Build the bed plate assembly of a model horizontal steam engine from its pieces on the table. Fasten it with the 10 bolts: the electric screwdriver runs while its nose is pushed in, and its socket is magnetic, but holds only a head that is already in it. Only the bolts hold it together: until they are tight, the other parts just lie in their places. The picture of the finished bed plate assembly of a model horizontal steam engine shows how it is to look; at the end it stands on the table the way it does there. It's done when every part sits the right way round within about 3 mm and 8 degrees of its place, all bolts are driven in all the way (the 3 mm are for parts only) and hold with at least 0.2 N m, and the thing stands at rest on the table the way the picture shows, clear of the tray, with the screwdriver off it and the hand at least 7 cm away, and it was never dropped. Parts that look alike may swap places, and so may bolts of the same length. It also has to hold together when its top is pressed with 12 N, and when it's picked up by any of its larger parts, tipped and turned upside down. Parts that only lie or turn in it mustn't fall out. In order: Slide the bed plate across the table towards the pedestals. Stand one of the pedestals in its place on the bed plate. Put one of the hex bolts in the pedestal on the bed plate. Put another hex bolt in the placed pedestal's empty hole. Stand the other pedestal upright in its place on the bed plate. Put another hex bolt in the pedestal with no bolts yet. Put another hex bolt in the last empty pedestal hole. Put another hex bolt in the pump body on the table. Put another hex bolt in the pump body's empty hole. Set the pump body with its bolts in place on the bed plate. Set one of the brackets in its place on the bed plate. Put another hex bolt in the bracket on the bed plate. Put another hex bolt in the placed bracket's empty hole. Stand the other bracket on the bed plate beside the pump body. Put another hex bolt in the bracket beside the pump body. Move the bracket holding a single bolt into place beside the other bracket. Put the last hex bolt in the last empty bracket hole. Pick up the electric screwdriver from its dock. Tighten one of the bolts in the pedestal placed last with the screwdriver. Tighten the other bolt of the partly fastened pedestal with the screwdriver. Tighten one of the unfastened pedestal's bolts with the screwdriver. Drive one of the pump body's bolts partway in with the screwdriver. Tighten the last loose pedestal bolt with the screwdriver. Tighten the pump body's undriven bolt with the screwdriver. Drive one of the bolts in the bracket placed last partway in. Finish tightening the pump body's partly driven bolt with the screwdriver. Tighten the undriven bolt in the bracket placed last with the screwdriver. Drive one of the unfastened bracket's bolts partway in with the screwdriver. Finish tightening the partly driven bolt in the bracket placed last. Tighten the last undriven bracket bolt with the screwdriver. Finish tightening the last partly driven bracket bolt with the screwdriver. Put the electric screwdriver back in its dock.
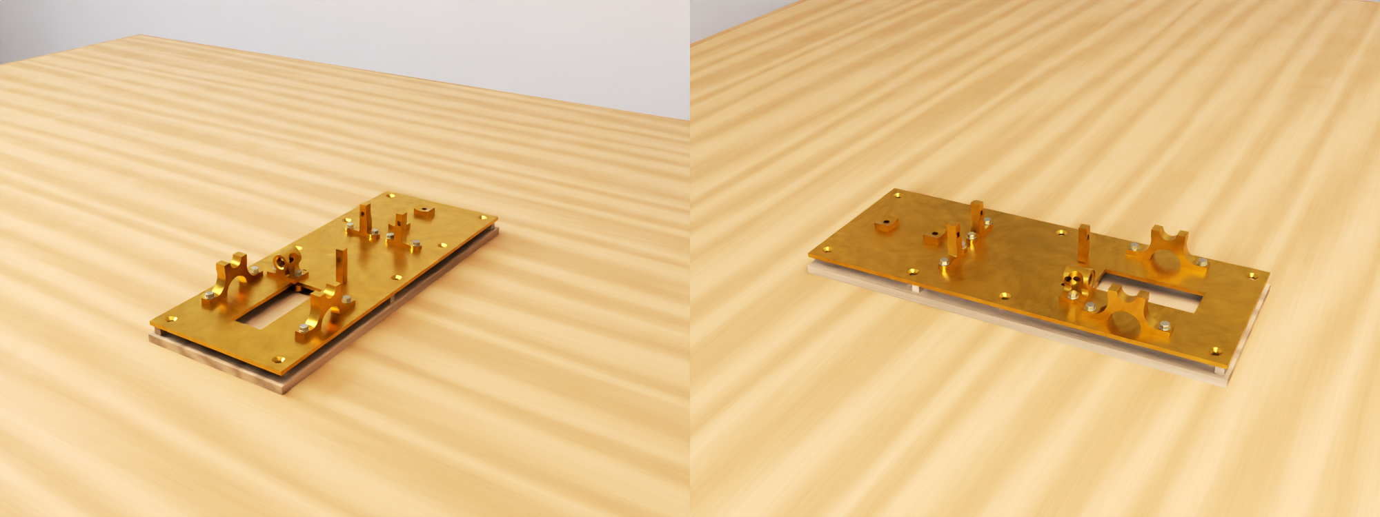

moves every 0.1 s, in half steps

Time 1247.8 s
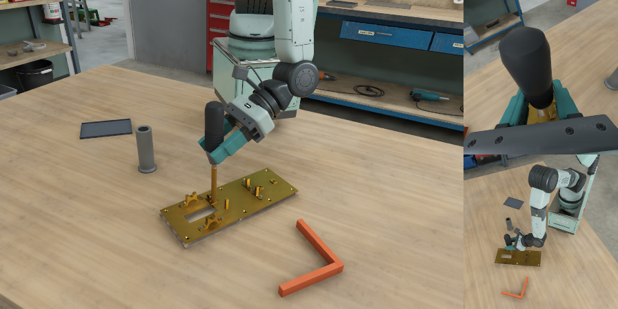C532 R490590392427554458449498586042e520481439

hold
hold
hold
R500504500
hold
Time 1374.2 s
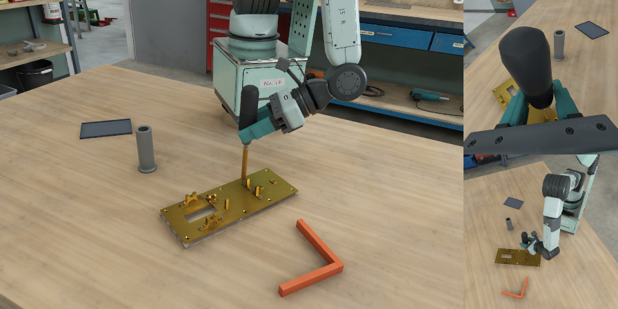C532 R506588412415552500499498600042e537484440

R502500501
hold
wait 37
R501500498
hold
R500502500
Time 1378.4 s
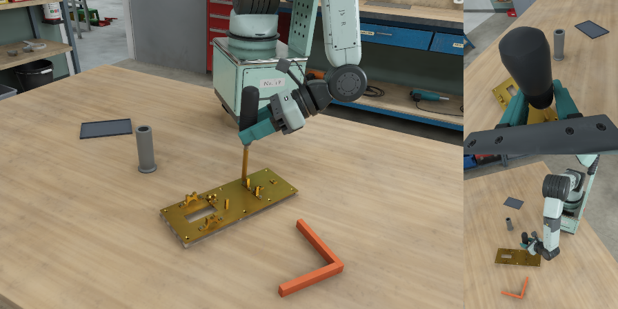C532 R506588412415552500499498600042e537484440

R500502500
R500504500
hold
R500502500
R500504500
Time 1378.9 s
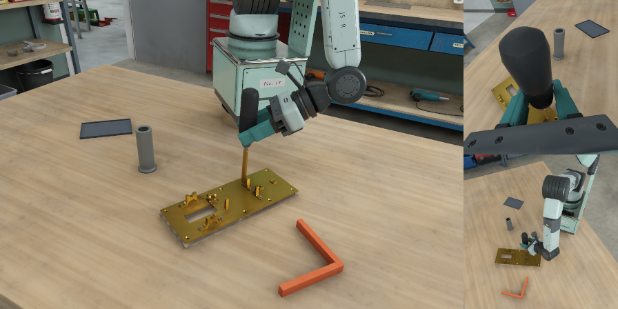C532 R506589412415552500499498600042e537485440

R500506500
R500506500
R499508502
R499508502
hold
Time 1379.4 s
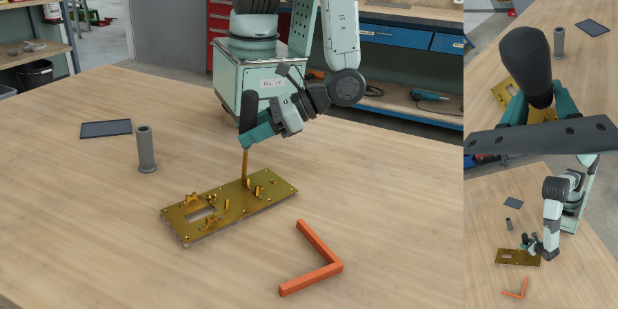C532 R506590412415552500499498600042e537486439

hold
hold
hold
hold
R500504500
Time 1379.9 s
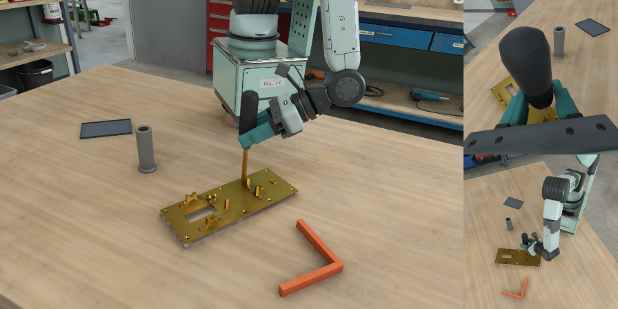C532 R506591412415552500499498600042e537486439

hold
R499506502
hold
hold
R500504500
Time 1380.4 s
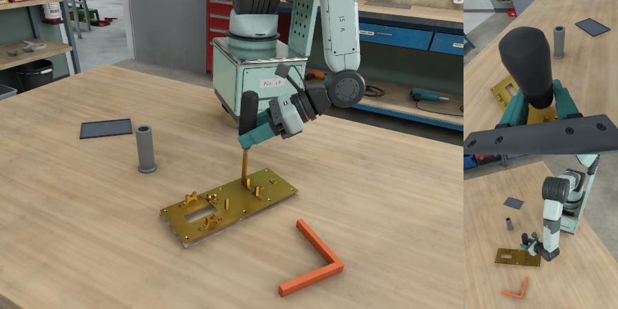C532 R506591412415552500499498600042e538486439

hold
R500506500
hold
hold
hold
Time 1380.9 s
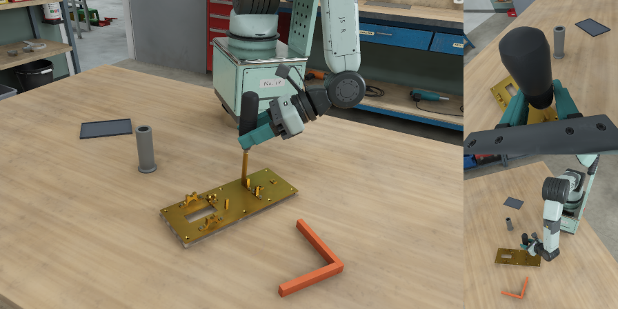C532 R506591412415552500499498600042e538486439

R499506502
hold
hold
hold
R500506500
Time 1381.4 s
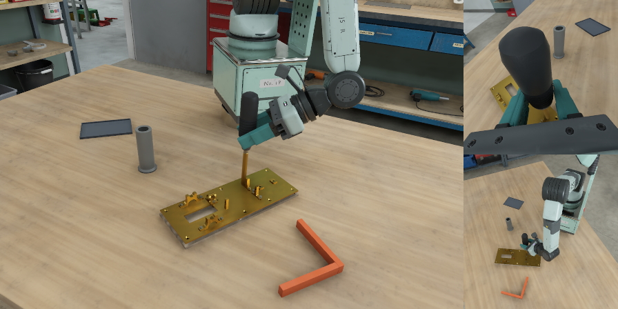C532 R506592412415552500499499600042e538486439

hold
hold
R499506502
hold
hold
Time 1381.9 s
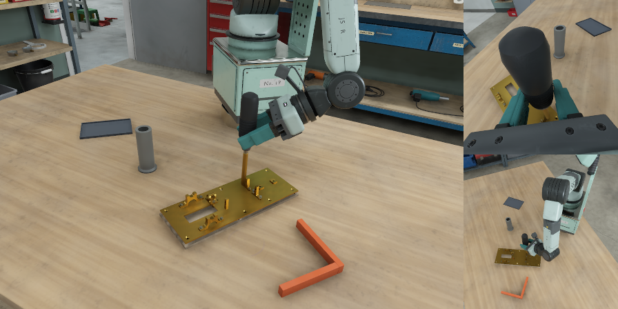C532 R506592412415552500499498600042e538486439

hold
hold
R500508500
hold
hold
R499506502
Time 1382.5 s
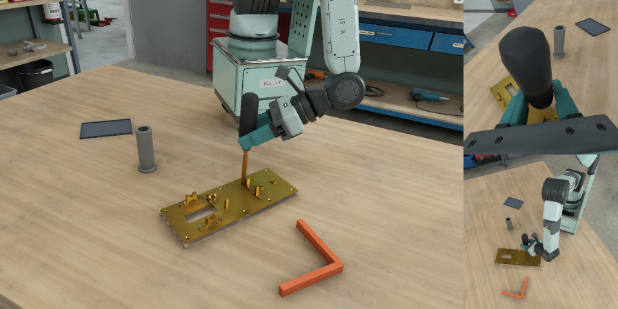C532 R506592412415552500499498600042e538487439

hold
hold
hold
hold
hold
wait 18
